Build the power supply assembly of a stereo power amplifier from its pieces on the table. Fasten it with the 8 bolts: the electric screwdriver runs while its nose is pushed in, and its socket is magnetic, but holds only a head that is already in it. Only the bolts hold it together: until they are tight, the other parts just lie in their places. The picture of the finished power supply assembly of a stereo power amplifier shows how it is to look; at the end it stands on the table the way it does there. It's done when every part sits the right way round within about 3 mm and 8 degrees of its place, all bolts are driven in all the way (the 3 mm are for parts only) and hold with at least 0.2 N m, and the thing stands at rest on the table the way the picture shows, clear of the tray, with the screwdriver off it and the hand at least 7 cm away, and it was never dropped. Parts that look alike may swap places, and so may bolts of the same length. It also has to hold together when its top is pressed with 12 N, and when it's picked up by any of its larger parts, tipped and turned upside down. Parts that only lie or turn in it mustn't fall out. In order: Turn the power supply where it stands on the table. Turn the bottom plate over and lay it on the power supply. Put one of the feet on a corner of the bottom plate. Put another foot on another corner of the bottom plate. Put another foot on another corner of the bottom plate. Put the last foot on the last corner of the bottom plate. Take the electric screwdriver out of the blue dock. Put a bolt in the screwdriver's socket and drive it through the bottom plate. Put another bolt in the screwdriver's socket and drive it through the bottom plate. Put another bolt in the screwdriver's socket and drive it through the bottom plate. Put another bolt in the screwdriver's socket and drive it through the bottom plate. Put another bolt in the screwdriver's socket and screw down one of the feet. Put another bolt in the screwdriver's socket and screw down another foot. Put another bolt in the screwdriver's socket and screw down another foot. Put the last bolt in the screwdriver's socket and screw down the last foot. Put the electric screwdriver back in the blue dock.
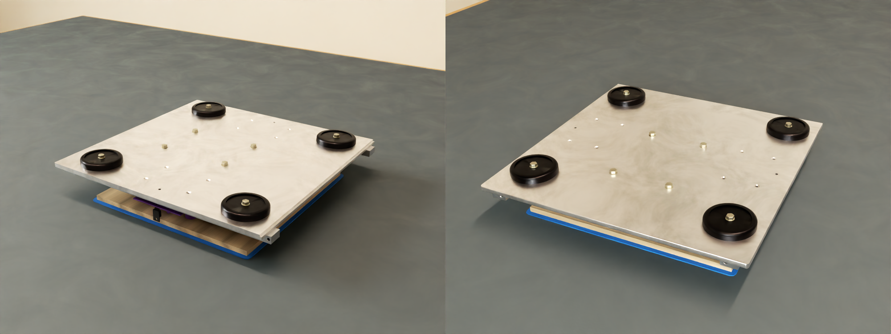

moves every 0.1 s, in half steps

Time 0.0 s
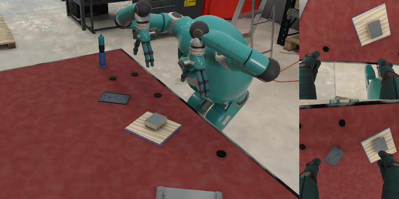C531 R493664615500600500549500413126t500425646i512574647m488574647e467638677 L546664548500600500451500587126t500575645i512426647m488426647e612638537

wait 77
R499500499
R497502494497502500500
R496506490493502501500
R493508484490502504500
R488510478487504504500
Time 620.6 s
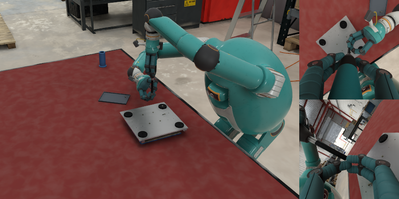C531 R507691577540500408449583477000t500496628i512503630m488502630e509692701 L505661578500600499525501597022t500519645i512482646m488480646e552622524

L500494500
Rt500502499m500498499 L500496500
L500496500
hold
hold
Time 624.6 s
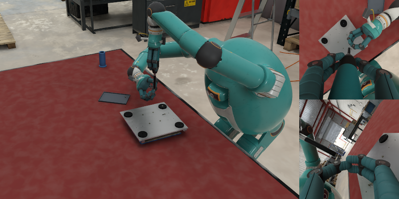C531 R507691577540500408449583477000t500497628i512501629m488503630e509691701 L507655577500600498528502596022t500519645i512482646m488479646e553619524

Rt500503499
Rm500497498
hold
Rt500501499i500499500m500498499
Ri500500501
hold
Ri500500499
Lm500529485
Rt500502499
Rt500503499i500499500
Ri500498499m500497498
Ri500499500
Rt500500499i500500501m500498499
Rt500500499
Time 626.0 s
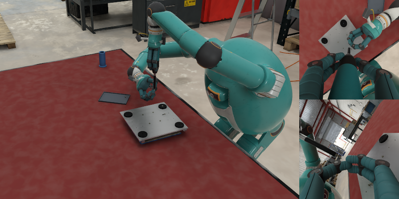C531 R507691577540500408449583477000t500496628i512502630m488503630e509691701 L507655577500600498528502596022t500519645i512482646m488479646e553619524

Rm500499499
Rt500502499i500499499m500498499
hold
Rm500497499
hold
hold
Rm500498499
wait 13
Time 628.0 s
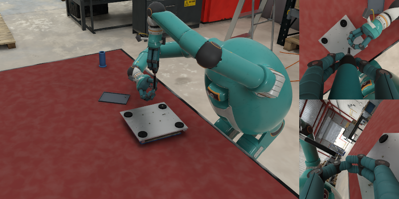C531 R507691577540500408449583477000t500497628i512502629m488503630e509691701 L507655577500600498528502596022t500519645i512482646m488479646e553619524

hold
hold
hold
hold
hold
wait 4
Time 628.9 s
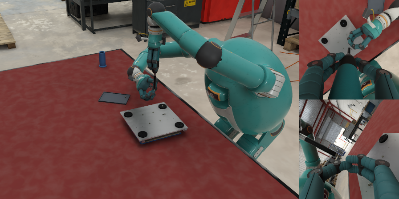C531 R507691577540500408449583477000t500497628i512502629m488503630e509691701 L507655577500600498528502596022t500519645i512482646m488479646e553619524

hold
hold
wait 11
Ri500500499
Rt500499500i500503500m500501499
Rt500494501i500507501m500505500
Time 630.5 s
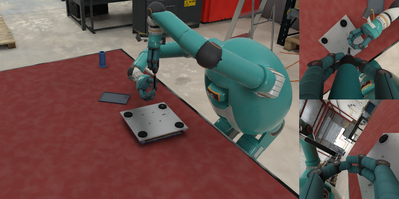C531 R507691577540500408449583477000t500496628i512503629m488504630e509691701 L507655577500600498528502596022t500519645i512482646m488479646e553619524

Rt500491501i500510501m500508500
Rt500491501i500508501
hold
Rm500503500
hold
Rm500501500 L500496500
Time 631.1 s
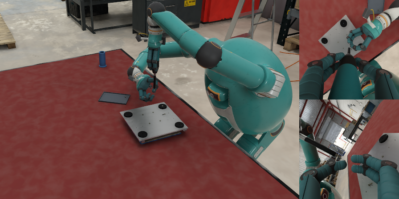C531 R507691577540500408449583477008t500487629i512512630m488512630e509691701 L507655577500600498528502596022t500519645i512482646m488479646e553619524

L500490500
L501484499
R498504507e501494504 L513480491500492500500
R494506514503500500500 L529482478500482500500
R486508526511500500500 L549498465500470500500
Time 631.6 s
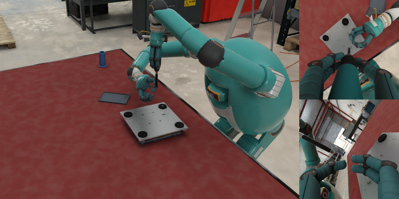C531 R506692579540501408449583478008t500486629i512512630m488512630e509690702 L510652575501600498522502598022t500519645i512482646m488479646e555617521

R479508542524500499500 L564520454501462501500
R467508555541500500500 L567544451500460500500e543504417
R461508564557498499500 L564562451501460499500
R457510568565500499500t500504498i500497499m500497499 L560572455501464499500
R457514568569504501500t500508496i500494497m500494497 L552578462500468497500
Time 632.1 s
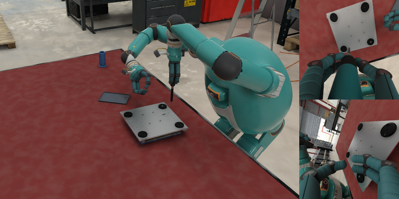C531 R497695594540538417449585514008t500487629i512511630m488512630e509661708 L527665562500600499486501599022t500519645i512482646m488479646e566620500

R458520566569508504500t500513492i500489494m500489494 L543574470500472497500
R458526566568512505500t500514492i500488494m500489494 L535568479500478500500e522520465
R458532566566514507500t500495504i500503503m500503503 L523554487500486500500
R458536566566516509500i500507504m500507504 L512540492
R461542564566518512500 L504526496500498500500
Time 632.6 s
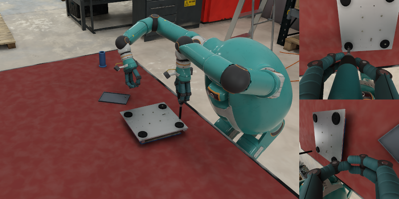C531 R485704614530583453451556567000t500492627i512507629m488507629e507651705 L536683556501600499469501595022t500519645i512482646m488479646e570626491

R461548561563520515500t500495502i500505501 L501514499
R463552557559518516500m500502501 L500504500
R464554553555518517500t500498500
R473550542542514516500
R483544529531510512500m500501500
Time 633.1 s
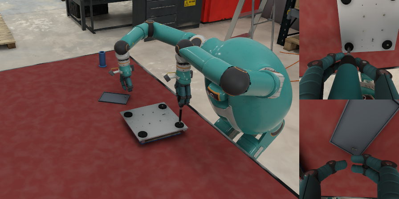C531 R475718630512599497461507592007t500487629i512512630m488511631e501657699 L536685556501600499468501595022t500519645i512482646m488479646e570627490

R491532514517504506500
R496520504506500503500
R500512500
R501504499500500500500
hold
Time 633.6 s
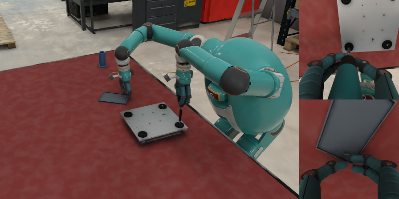C531 R473723632509599505463499593008t500487629i512512630m488512631e500660697 L536685556501600499468501595022t500519645i512482646m488479646e570627490

hold
hold
hold
hold
hold
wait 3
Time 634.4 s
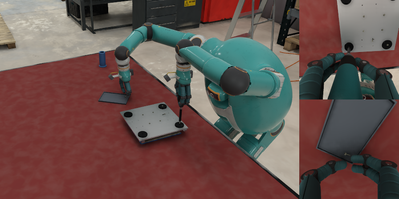C531 R473723632509599505463499593008t500487629i512512630m488512631e500660697 L536685556501600499468501595022t500519645i512482646m488479646e570627490

hold
hold
hold
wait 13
L500500500
L499502499
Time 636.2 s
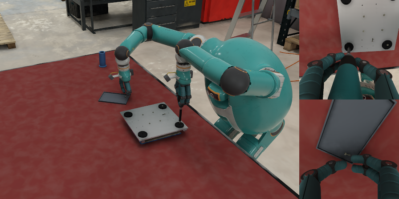C531 R473723632509599505463499593008t500487629i512512630m488512631e500660697 L536685556501600499468501595022t500519645i512482646m488479646e570627490

L499504499
L499504501
L500504500
L500504500
hold
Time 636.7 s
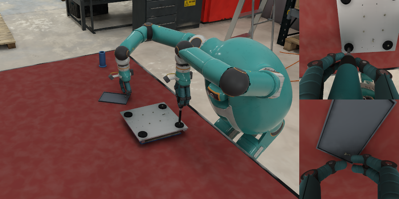C531 R473723632509599505463499593008t500487629i512512630m488512631e500660697 L536686556501600499468501595022t500519645i512482646m488479646e570628490

L500502500t500469484
L500504500
L500498500
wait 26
L501498499
L499498499
L497500497
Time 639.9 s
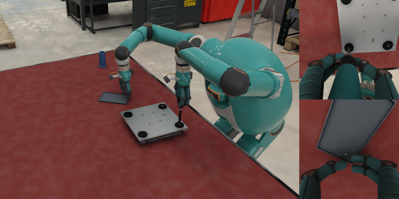C531 R473723632509599505463499593008t500487629i512512630m488512631e500660697 L535686556501600499468501595022t500519645i512482646m488479646e570628490

L499500499
L501500499
hold
L501500501
hold
L501502501
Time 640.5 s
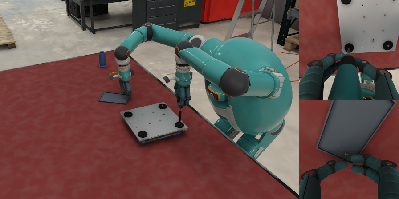C531 R473723632509599505463499593008t500487629i512512630m488512631e500660697 L535686556501600499468501595022t500519645i512482646m488479646e570628490

hold
L499502501
hold
L499502499
L501504499
hold
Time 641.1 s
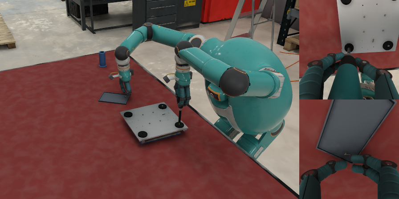C531 R473723632509599505463499593008t500487629i512512630m488512631e500660697 L535686556501600499468501595022t500519645i512482646m488479646e570628490

L500498500
hold
hold
hold
hold
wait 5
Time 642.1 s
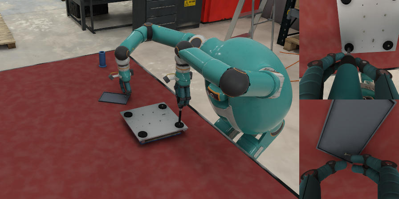C531 R473723632509599505463499593008t500487629i512512630m488512631e500660697 L535686556501600499468501595022t500519645i512482646m488479646e570628490

Lm500529486
hold
hold
hold
hold
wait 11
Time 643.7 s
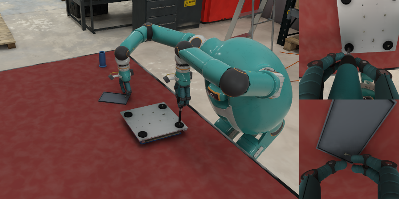C531 R473723632509599505463499593008t500487629i512512630m488512631e500660697 L535686556501600499468501595022t500519645i512482646m488479646e570628490

hold
hold
L499498499
hold
hold
L501500499
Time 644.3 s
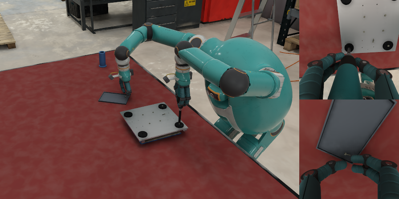C531 R473723632509599505463499593008t500487629i512512630m488512631e500660697 L535686556501600499468501595022t500519645i512482646m488479646e570628490

L503500500
hold
L500498503
hold
L499498501
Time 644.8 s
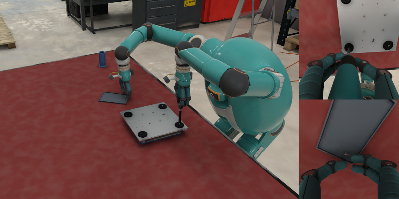C531 R473723632509599505463499593008t500487629i512512630m488512631e500660697 L536687556501600499468501595022t500519645i512482646m488479646e570628490

hold
L499500499
hold
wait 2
L501500501
hold
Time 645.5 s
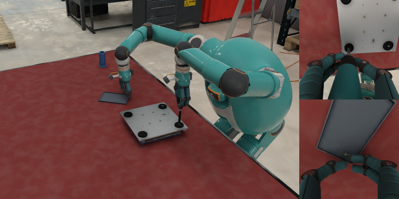C531 R473723632509599505463499593008t500487629i512512630m488512631e500660697 L535687556501600499468501595022t500519645i512482646m488479646e570628490

hold
L500500500
L500502500
L500504500
hold
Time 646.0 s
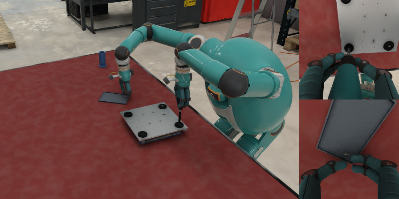C531 R473723632509599505463499593008t500487629i512512630m488512631e500660697 L535688556501600499468501595022t500519645i512482646m488479646e570629490

L500500500
hold
hold
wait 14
L501500499
L504502499
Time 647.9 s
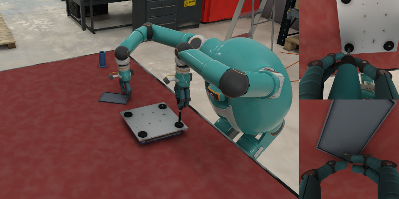C531 R473723632509599505463499593008t500487629i512512630m488512631e500660697 L535688556501600499468501595022t500519645i512482646m488480646e570629490

L501502501
L497500503
L496500498
L497500497
L501500499
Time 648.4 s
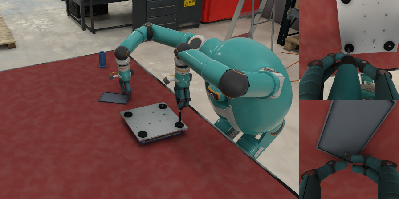C531 R473723632509599505463499593008t500487629i512512630m488512631e500660697 L535688556501600499468501595022t500519645i512482646m488479646e569629490

L503500500
L501500501
L497500503
L496500501
L497502497
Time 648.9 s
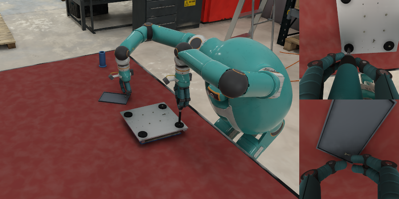C531 R473723632509599505463499593008t500487629i512512630m488512631e500660697 L535688556501600499468501595022t500519645i512482646m488479646e569629490

L502500496
L506500497
L504502502
L500500506
L496500504
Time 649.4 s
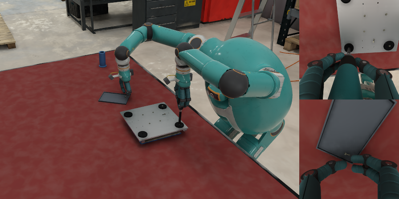C531 R473723632509599505463499593008t500487629i512512630m488512631e500660697 L536688556501600499468501595022t500519645i512482646m488479646e569629490

L494500500
L496500496
L500502494
L504500496
L506500500
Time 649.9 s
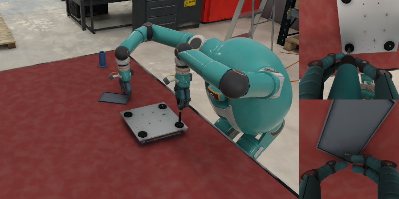C531 R473723632509599505463499593008t500487629i512512630m488512631e500660697 L536688556501600500468501595022t500520645i512482646m488480646e570629490

L501502501t500468484
L499500501
L499500501
hold
hold
hold
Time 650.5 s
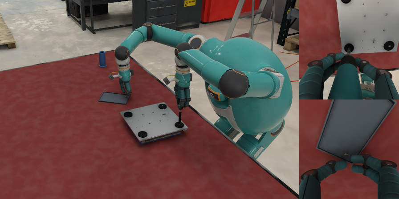C531 R473723632509599505463499593008t500487629i512512630m488512631e500660697 L535688556501600499468501595022t500519645i512482646m488479646e569629490

Le459614494
hold
hold
hold
hold
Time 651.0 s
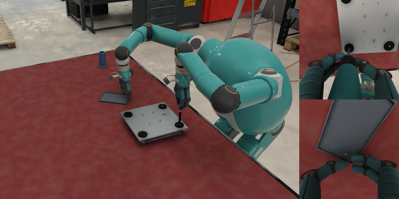C531 R473723632509600505463499593008t500487629i512512630m488512631e500661697 L535688556501600499468501595022t500520645i512482646m488479646e564644489

hold
hold
hold
hold
hold
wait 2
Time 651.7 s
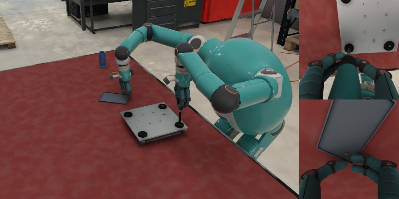C531 R473723632509599505463499593008t500487629i512512630m488512631e500661697 L535688556501600499468501595022t500519645i512482646m488479646e564643489

hold
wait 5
L500502500
L501506501
L503508500
L501510499
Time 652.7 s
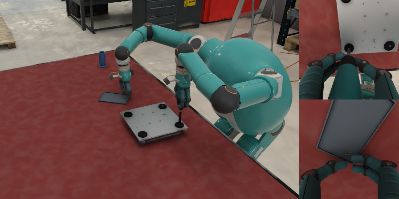C531 R473723632509599505463499593008t500487629i512512630m488512631e500661697 L536689556500600499468501595022t500519645i512482646m488479646e564644489

L500510500
hold
L500506500
hold
hold
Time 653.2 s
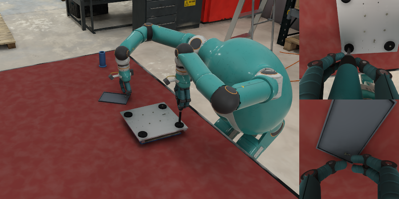C531 R473723632509599505463499593008t500487629i512512630m488512631e500661697 L536689556500600499468501595022t500519645i512482646m488479646e564644489

hold
hold
hold
hold
Le491530503
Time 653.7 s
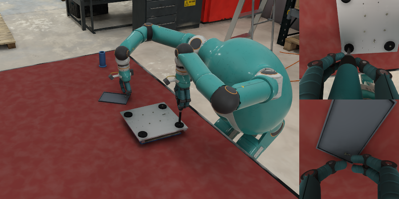C531 R473723632509600505463499593008t500487629i512512630m488512631e500661697 L536689556500600499468501595022t500519645i512482646m488479646e564644489

R500504500 L500508500
R500512500
R497516500 Lt500467481m500526489
R497522500 L501506499i500523489
R497516500 L500506500
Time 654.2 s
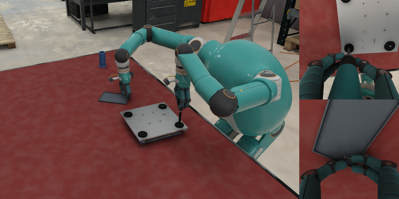C531 R473727632509599505463499593008t500487629i512512630m488512631e499663697 L536689556501600499468501595022t500519645i512482646m488479646e563647489

R500510500 L500508500
Lt500467482m500527489
R500502500
hold
L500508500
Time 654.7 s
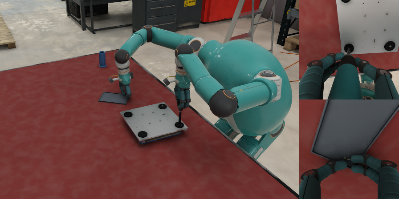C531 R473727632509599505463499593007t500487629i512512630m488512630e499664697 L536689556500600499468501595022t500519645i512482646m488479646e563648489

hold
hold
hold
R500504500t500501501i500499501m500499501 L501508499
Rt500505500i500495500m500495500
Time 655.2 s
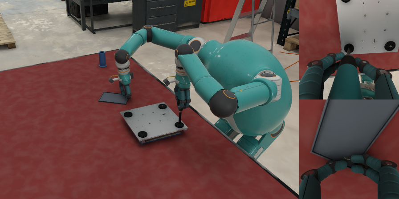C531 R473727633509600505463499593007t500487629i512511631m488512630e499664697 L536690556500600499468501595022t500519645i512482646m488479646e563648489

L500508500
Rt500505500i500495500
Rt500504500i500496500m500496501
Rt500499500i500499500m500500501
Rt500501499i500498499m500498500
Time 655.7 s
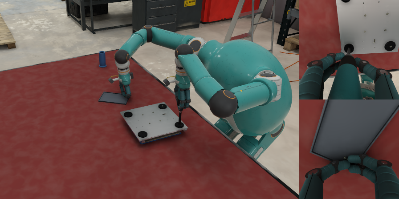C531 R473728633509599505463499593000t500493629i512506631m488506630e499664697 L536690556500600499468501595022t500519645i512482646m488479646e563648489

Rt500503498i500496498m500497499
Rt500505497 L500508500
Rm500497499e500512500
Rt500502499i500499499m500499499
R499498499m500499500
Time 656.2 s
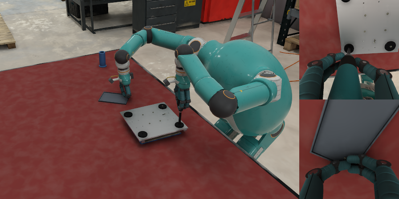C531 R473728632509599505463499593000t500494628i512504630m488504629e499665698 L536690556500600499468501595022t500519645i512482646m488479646e563648489

R499494499
R501486499
R500480500 L501508499
R500486500
hold
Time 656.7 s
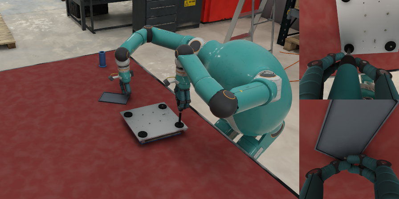C531 R473724632509599505463499593000t500495628i512504630m488504630e499664698 L536690556500600499468501595022t500519645i512482646m488479646e563648489

hold
L500508500
hold
hold
hold
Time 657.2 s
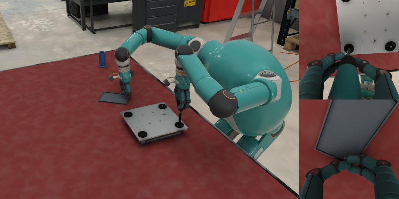C531 R473724632509599505463499593000t500495628i512504630m488504630e499664698 L536690556500600499468501595022t500519645i512482646m488479646e563648489

hold
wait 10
Lm500528488
hold
hold
Li500523490
